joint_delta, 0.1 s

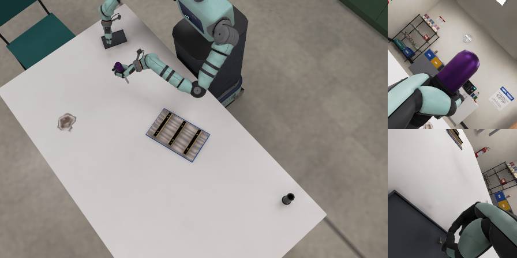R joints 12 67 -14 97 100 -55 -37, 472 -393 28, 18 -11 -98, 58 81 2, 0, tips 15 33 90, 16 45 92, 5 37 58. L joints 61 27 -49 103 136 69 -33, 614 -31 333, 61 -78 12, -79 -62 1, 0, tips 30 -52 87, 16 -29 66, 5 -26 63. Torso joints 221. Base. Camera 829 980 1909, -19 -29 -94, -76 64 -5

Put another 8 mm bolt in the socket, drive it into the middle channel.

R524483482544456501479500t500501500i500499499m500500501 L490558513532574423523500t498488493i501492476m500487483 B500500500
